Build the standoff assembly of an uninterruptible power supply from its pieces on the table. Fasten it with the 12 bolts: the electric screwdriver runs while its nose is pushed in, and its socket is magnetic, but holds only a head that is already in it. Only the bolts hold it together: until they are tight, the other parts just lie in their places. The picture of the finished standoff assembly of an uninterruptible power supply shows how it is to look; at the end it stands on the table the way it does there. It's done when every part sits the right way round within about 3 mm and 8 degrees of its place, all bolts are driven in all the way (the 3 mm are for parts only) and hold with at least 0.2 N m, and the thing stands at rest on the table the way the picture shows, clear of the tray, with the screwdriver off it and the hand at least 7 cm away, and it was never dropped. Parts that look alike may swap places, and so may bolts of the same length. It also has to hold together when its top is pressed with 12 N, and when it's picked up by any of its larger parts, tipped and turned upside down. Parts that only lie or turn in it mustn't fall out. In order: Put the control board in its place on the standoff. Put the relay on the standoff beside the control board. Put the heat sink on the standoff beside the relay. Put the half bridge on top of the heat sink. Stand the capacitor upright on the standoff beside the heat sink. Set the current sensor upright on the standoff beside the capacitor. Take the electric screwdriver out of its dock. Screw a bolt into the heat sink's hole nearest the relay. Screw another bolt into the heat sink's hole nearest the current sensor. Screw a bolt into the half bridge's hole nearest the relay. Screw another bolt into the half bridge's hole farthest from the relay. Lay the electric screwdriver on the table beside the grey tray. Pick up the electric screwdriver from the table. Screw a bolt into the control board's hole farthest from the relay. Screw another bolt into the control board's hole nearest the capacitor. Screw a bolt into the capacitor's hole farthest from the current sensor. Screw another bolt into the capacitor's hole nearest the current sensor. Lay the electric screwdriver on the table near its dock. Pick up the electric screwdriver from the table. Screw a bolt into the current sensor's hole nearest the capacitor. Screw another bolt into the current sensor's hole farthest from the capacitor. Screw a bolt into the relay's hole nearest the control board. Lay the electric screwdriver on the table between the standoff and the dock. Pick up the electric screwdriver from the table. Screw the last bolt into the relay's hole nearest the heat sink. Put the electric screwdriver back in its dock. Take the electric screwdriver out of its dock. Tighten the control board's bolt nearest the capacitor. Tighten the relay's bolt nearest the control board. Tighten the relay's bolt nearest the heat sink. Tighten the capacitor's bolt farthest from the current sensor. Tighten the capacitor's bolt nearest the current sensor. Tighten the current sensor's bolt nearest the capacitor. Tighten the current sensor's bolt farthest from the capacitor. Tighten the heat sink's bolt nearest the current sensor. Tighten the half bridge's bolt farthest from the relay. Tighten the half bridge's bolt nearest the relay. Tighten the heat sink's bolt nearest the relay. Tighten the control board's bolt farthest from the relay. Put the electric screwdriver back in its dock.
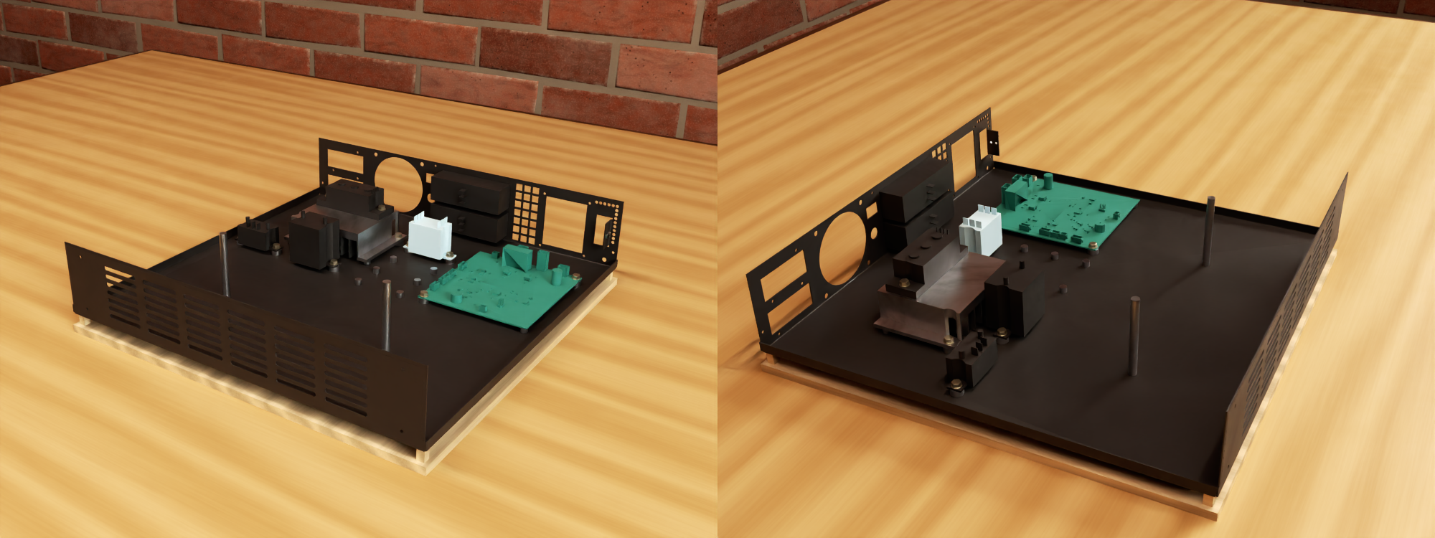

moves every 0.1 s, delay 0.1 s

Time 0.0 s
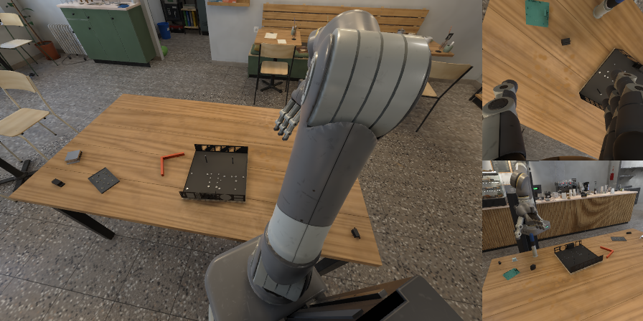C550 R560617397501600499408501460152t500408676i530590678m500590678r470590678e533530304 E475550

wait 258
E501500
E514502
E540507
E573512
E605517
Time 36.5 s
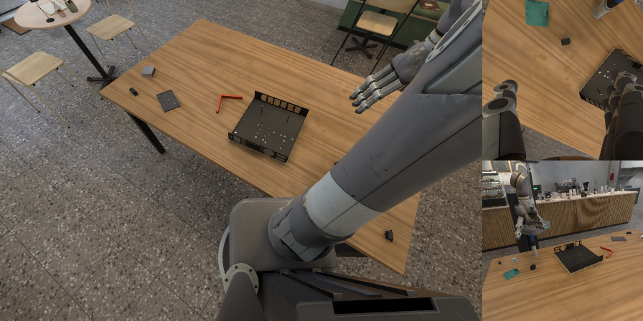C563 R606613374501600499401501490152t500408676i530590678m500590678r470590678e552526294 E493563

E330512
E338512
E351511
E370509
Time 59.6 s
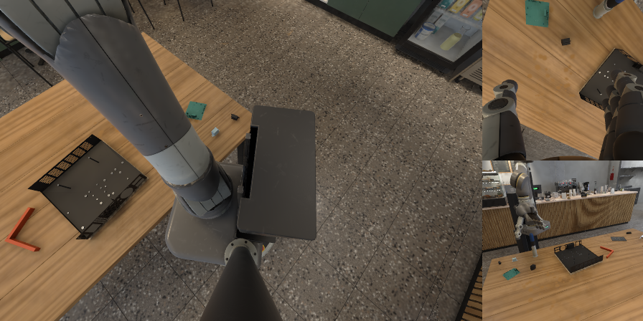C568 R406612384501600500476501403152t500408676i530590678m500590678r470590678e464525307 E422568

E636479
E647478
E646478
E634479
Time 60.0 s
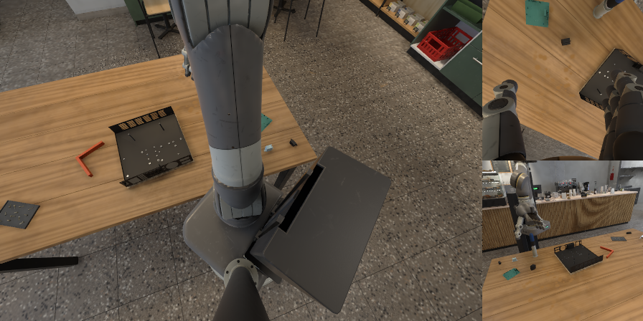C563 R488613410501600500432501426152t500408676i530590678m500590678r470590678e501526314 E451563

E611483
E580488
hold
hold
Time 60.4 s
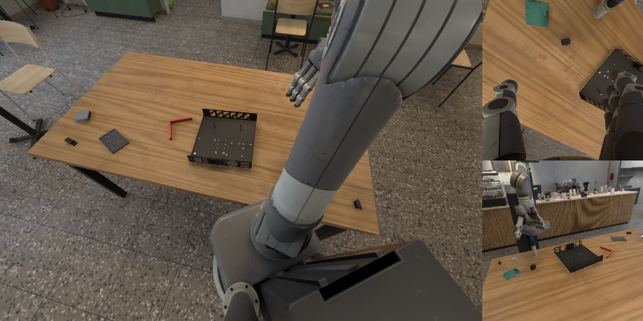C559 R576614392501600499405501470152t500408676i530590678m500590678r470590678e539527302 E481559

hold
hold
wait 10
Ri500507497r500507497
Ri500517491r500517491
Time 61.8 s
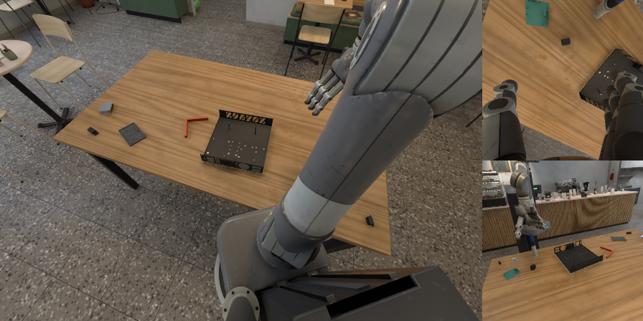C558 R586614387501600499403501476152t500408676i530590678m500590678r470590678e544527299 E485558

Ri500523487r500523487
Ri500522486r500522486
Ri500516489r500516489
Ri500511492r500511492
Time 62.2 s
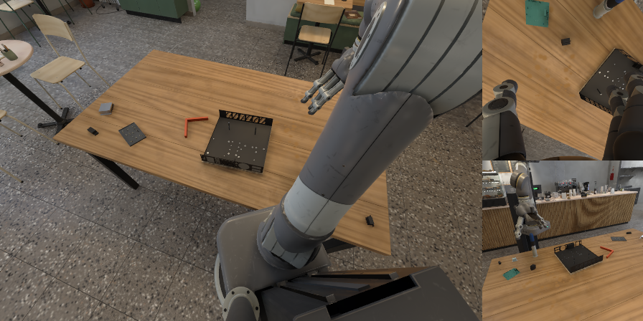C558 R586614387501600499403501476152t500407676i530611667m500590678r470611667e544527299 E485558

Ri500507495r500507495
Ri500505496r500505496
Ri500503497r500503497
hold
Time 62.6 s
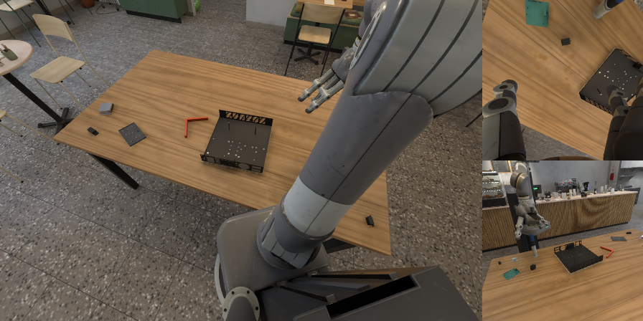C558 R586614387501600499403501476152t500407676i530623658m500590678r470623658e544527299 E485558

R501502499500501500500t500501501i500501499m500498501r500501499
R503507497500505500500t500505502i500498502m500492503r500498502
R507514493500511500500t500511504i500496504m500483505r500496504
R511523489500517500500t500520506i500493506m500469507r500493506
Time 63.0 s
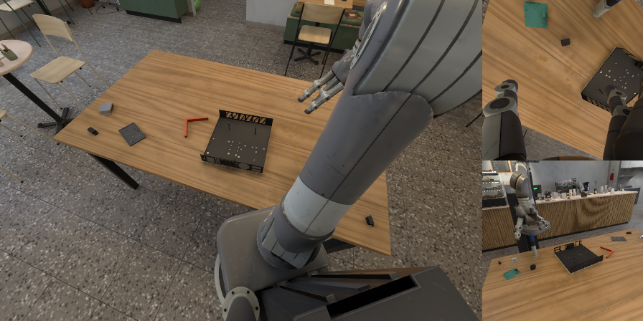C558 R587617386501600499402501482152t500409677i530624658m500586680r470624658e544527299 E485558

R515531484500523500500t500519505i500492506m500471505r500492506
R520537480500528500500t500523504i500492506m500466502r500492506
R523541478500531500500t500512501i500492506m500484500r500492506
R524542478500531500500t500514500i500492505m500482498r500492505
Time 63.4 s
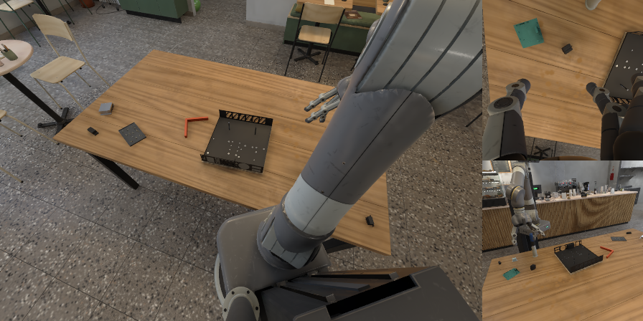C558 R596634377500600499403500526090t500434683i530614665m500547685r470614665e547528301 E485558

R523542478500531500500t500508498i500492505m500495497r500492505
R522542478501532499500t500498494i500513490m500510493r500513490
R521543477501532499500t500503494i500513491m500513494r500513491
R521541477500531500500t500496495i500513491m500520496r500513491
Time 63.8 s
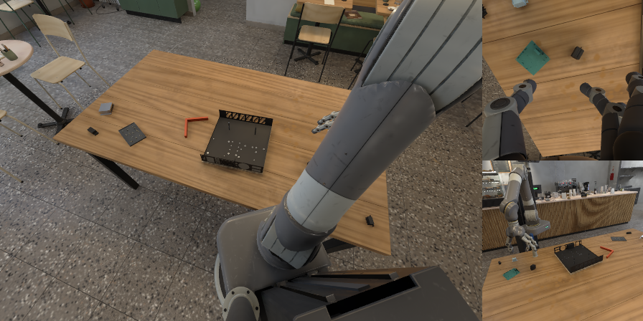C558 R605650368500600499423500564084t500439680i530615665m500546681r470615665e550530304 E485558

R522541477500532500500t500503497i500506495m500508498r500506495
R522542476500532499500t500498498m500507499
R521540477500530499500t500501499m500498500
R519536480500527499500t500506500i500498501m500490500r500498501
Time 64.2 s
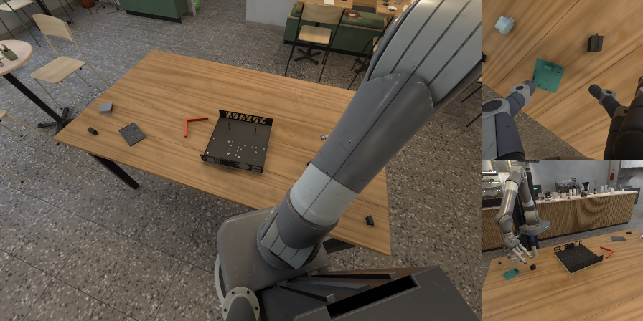C558 R614669358499600499462501593096t500439676i530624658m500558678r470624658e557534310 E485558

R516529484501522499500t500513500i500493506m500481499r500493506
R511520489501514499500t500520498i500493506m500471496r500493506
R506512493500508500500t500499500i500503497m500505500r500503497
R502505498500504500500t500494500
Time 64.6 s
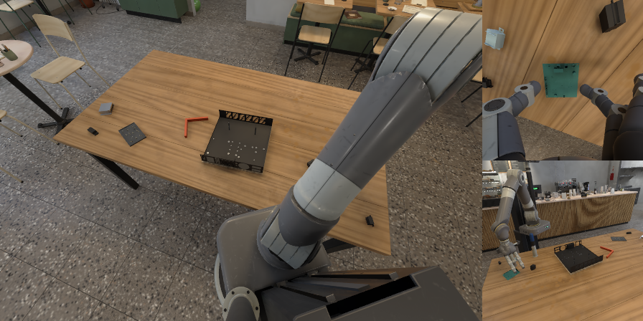C558 R620680352499600499491501600061t500452676i530618662m500536676r470618662e564539316 E485558

R500501500i500506495r500506495
hold
hold
hold
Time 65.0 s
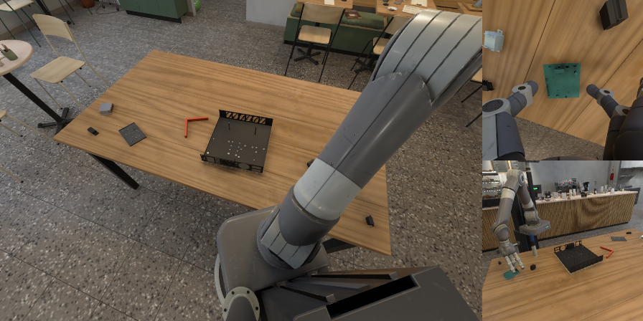C558 R621681351499600499493500600087t500444676i530625657m500554678r470625657e565539316 E485558

R500500500
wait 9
R500501500
R500505500
R500511501500499500500
R501517502
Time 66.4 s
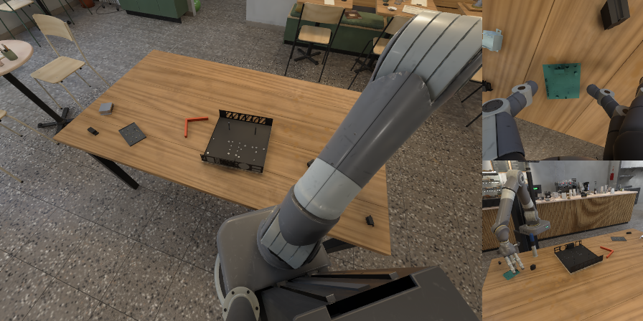C558 R621683351499600499493500600087t500444676i530625657m500554678r470625657e565540317 E485558

R501520502
R501520501500499499500
R500518500
R499515500
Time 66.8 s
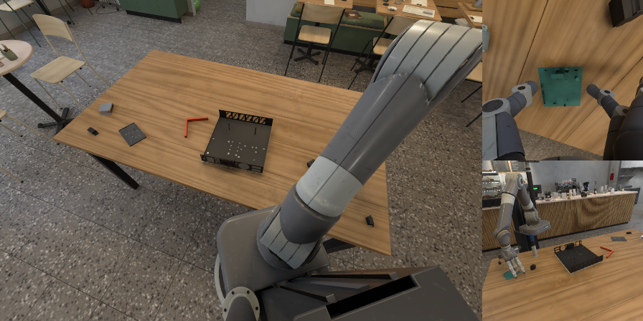C558 R621692352500600499491501600087t500444676i530625657m500554678r470625657e570545321 E485558

R500512500
R500508500
R500505500
hold
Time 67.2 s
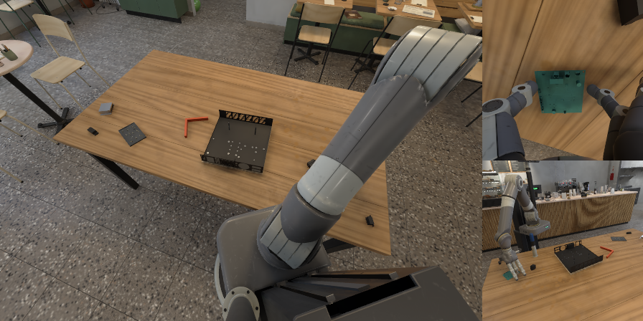C558 R621696352500600499491501600087t500444676i530625657m500554678r470625657e572547323 E485558

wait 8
Rm500501501
hold
hold
Rm500501500
hold
R500502500
hold
Rm500502500
hold
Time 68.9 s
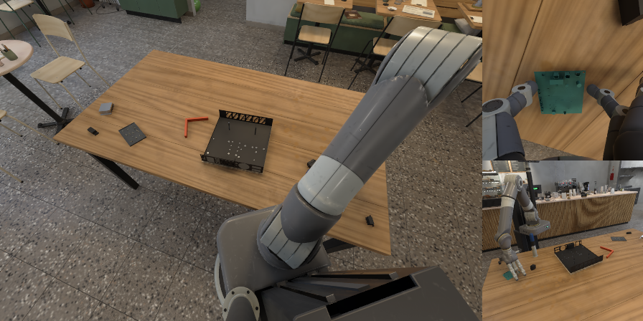C558 R621696352500600500491500600087t500444676i530625657m500554678r470625657e573547323 E485558

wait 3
Rt500505500m500495500
hold
hold
Rt500505500m500495500
Rt500505500m500495500
Rm500495500
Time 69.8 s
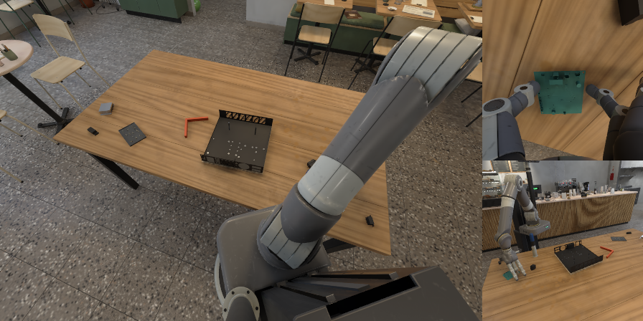C558 R621696352500600500491500600079t500449676i530625657m500551678r470625657e573547323 E485558

Rt500505500m500495500
Rt500505500m500495500
Rt500505500m500495500
Rt500505500m500495500
Rt500505500
Rt500505500m500495501
Rt500505500
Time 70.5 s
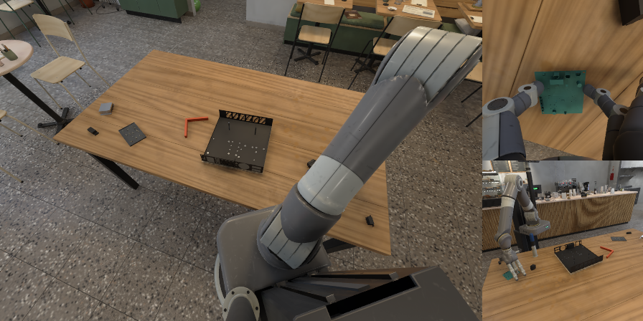C558 R621696352500600499491501600067t500456676i530625657m500546678r470625657e572547323 E485558

Rt500505499m500495500
Rt500499500m500495500
Rm500495500
Rt500502500m500497500
Rt500506499i500497503m500493499r500497503
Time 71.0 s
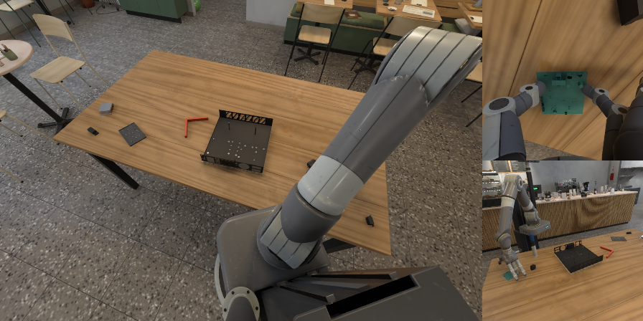C558 R621696352500600500491500600063t500458676i530625657m500544678r470625657e573547323 E485558

Rt500509498i500493506m500489498r500493506
Ri500493506r500493506
Rt500507499i500492506r500492506
Ri500492506r500492506
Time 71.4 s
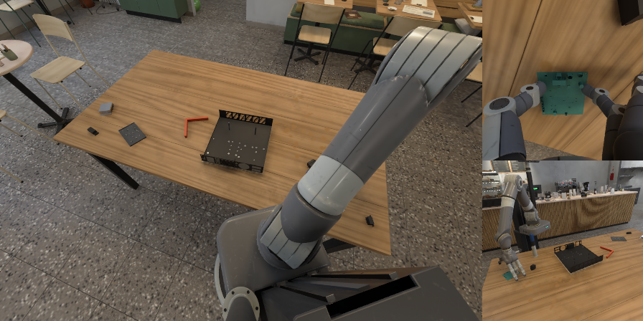C558 R621696352500600500491500600062t500459676i530619662m500544678r470619662e573547323 E485558

Ri500492506r500492506
Ri500492505r500492505
Ri500492505r500492505
Ri500493505r500493505
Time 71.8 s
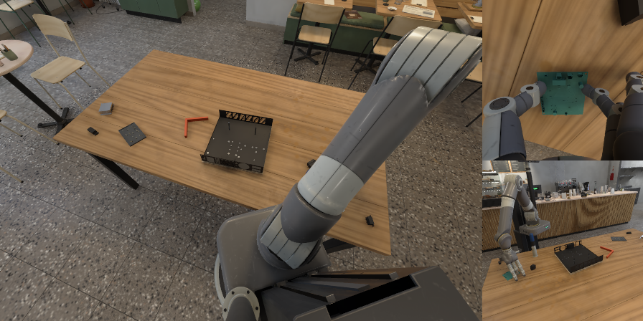C558 R621696352500600500491500600062t500459676i530607670m500544678r470607670e573547323 E485558

Ri500492505r500492505
Ri500495503r500495503
Ri500501499r500501499
Ri500501499r500501499
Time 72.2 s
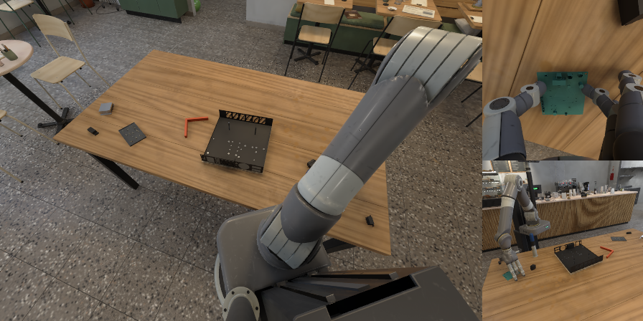C558 R621696352500600500491500600062t500459676i530601674m500544678r470601674e573547323 E485558

R500499500i500499500r500499500
R500495500
R499488501i500497501r500497501
R497480502i500496502r500496502
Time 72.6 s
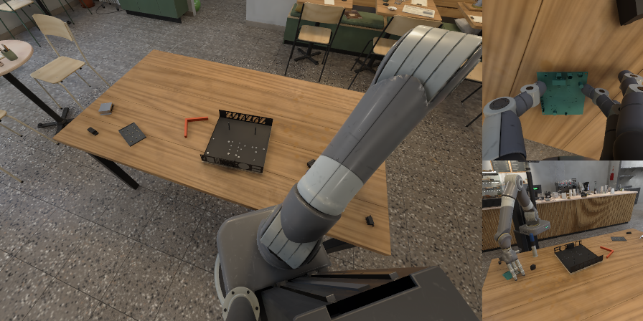C558 R621694352500600499491501600062t500459676i530600674m500544678r470600674e571546322 E485558

R495471504500499500500
R493464506500498501500i500496502r500496502
R489462510500497501500
R485463514499495500500
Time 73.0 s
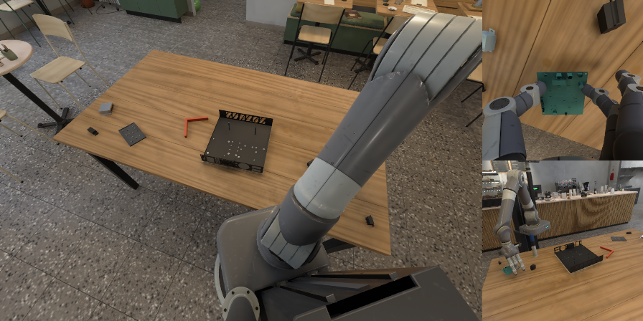C558 R618679355499600500488500599062t500459676i530596676m500544678r470596676e563539316 E485558

R478471519499493500500
R472480523499492500500i500499500r500499500
R467490527499491501500
R463496532500490501500
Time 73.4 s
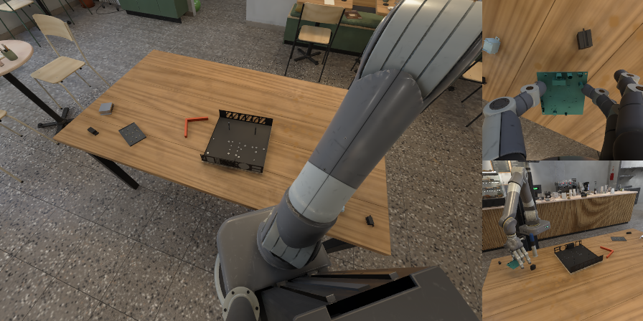C558 R608670363500600499478501598062t500459676i530595676m500544678r470595676e556535314 E485558

R460500532500489500500
R459501529500489500500
R457502525500489501500
R456502522500489501500
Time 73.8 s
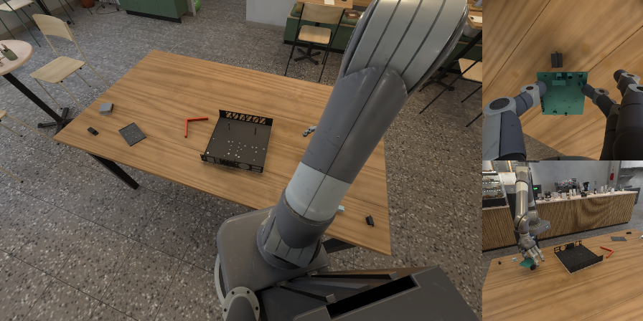C558 R590670377500600499462501593062t500459676i530594676m500544678r470594676e550535317 E485558

R454501520500489500500
R454499519501490500500
R452498517501489501500
R452498516500489501500
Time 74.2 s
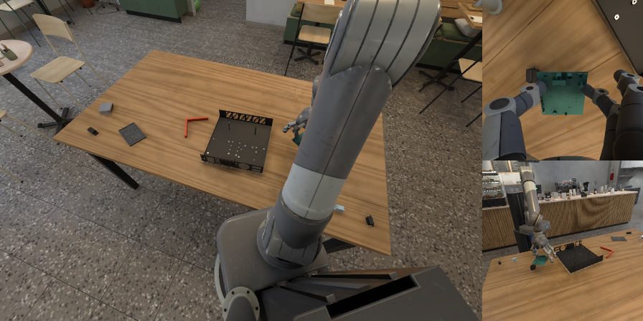C558 R570670386500600499448501585062t500459676i530594676m500544678r470594676e544535319 E485558

R451500515500489501500
R450501513500490501500
R450500510500490500500
R449499508500489500500
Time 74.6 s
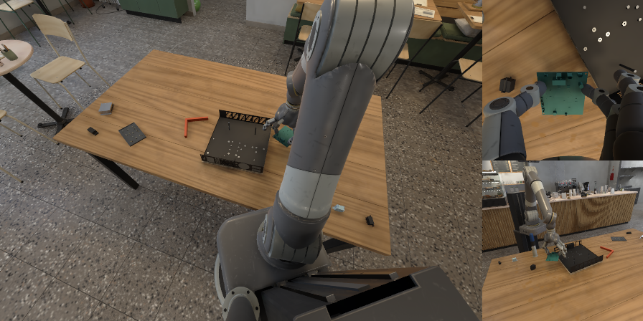C558 R546670393500600498433501574062t500459676i530594676m500544678r470594676e536535321 E485558

R448499506500489501500
R448501505500489501500
R449501503500490500500
R448500502500490500500
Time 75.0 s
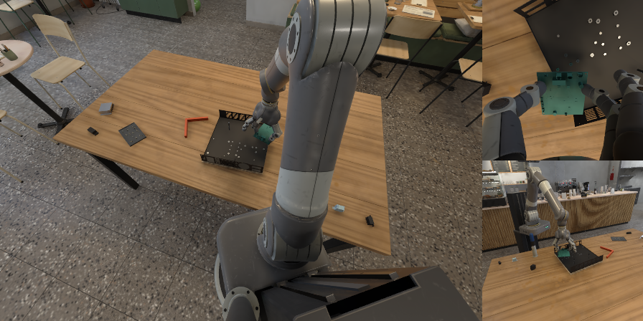C558 R525670395500600498423501564062t500459676i530594676m500544678r470594676e531535322 E485558

R449499499501490501500
R450500496501490501500
R451500494500490501500
R450501494500490501500
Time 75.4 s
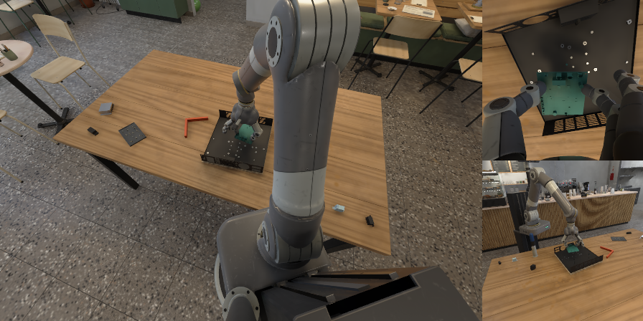C558 R503670394500600499414500551062t500459676i530594676m500544678r470594676e524536323 E485558

R452502494500490500500
R454502494500490500500
R460504495500492501500
R467506496500493501500
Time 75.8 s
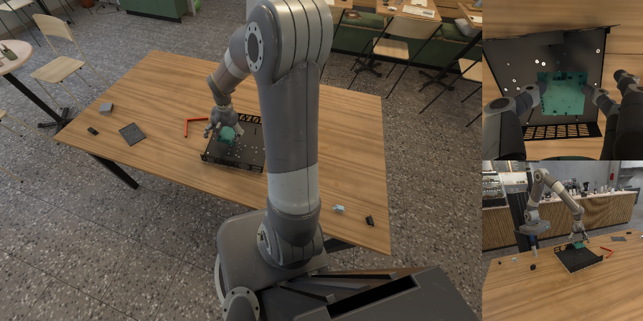C558 R480671392500600498407500536061t500459676i530595676m500544678r470595676e515539326 E485558

R478506497500495501500
R487505498
R494503499
R498501500
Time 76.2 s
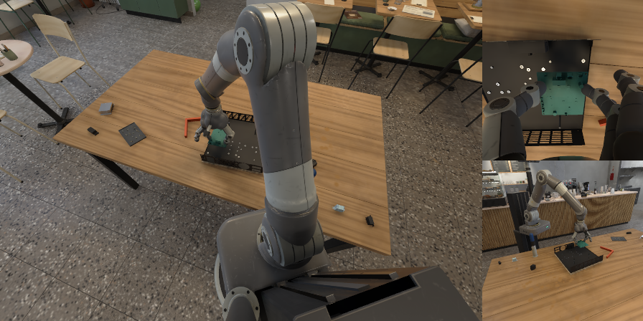C558 R473673391499600498405500532061t500459676i530595676m500544678r470595676e512541328 E485558

hold
R501500500500499500500
hold
hold
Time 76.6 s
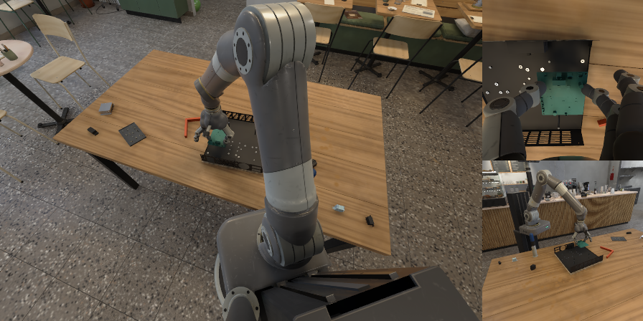C558 R473673391499600498405500531061t500459676i530595676m500544678r470595676e512541328 E485558

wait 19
R499502500
R498505499
R496511499500500499500
R495517498
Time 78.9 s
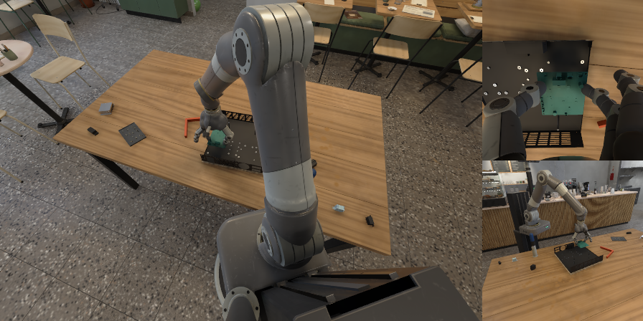C558 R473675391499600498405500532061t500459676i530595676m500544678r470595676e512541328 E485558

R496520499
R498519499
R499518499
R499516500
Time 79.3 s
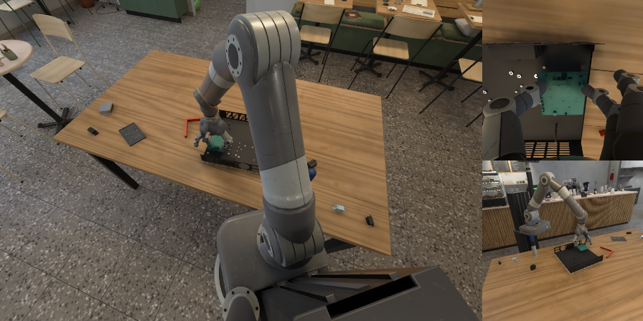C558 R471684390500600498405501531061t500459676i530595676m500544678r470595676e509545332 E485558

R499513501
R499508500
R500505500
hold
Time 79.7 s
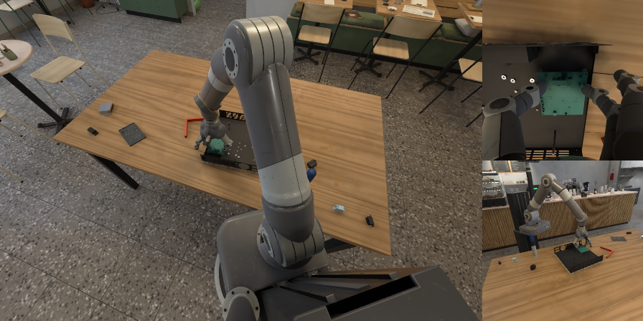C558 R471689390500600498405501531061t500459676i530595676m500544678r470595676e508548335 E485558

R500500500
hold
hold
hold
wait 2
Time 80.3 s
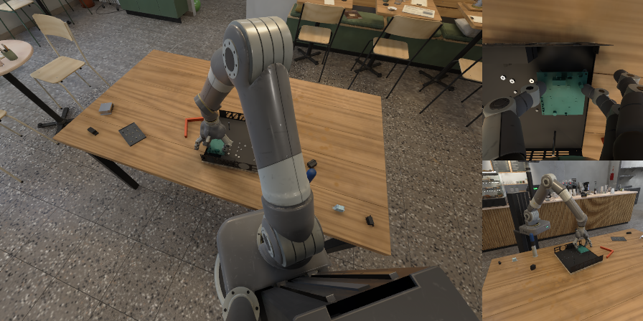C558 R471689390500600498405501531061t500459676i530595676m500544678r470595676e507548336 E485558

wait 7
R500501500
R500504500501499500500
R500505499
R500505499
R500504500
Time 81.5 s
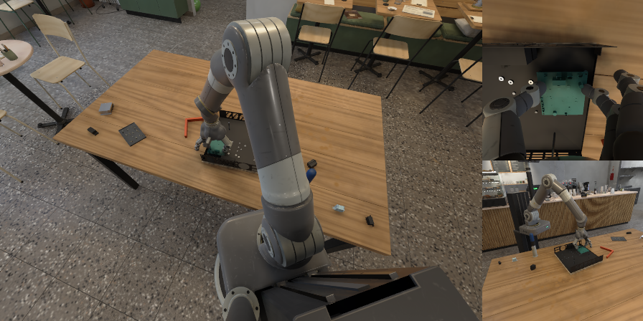C558 R471691390500600499405500531061t500459676i530595676m500544678r470595676e507548336 E485558

hold
hold
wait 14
R499500499
hold
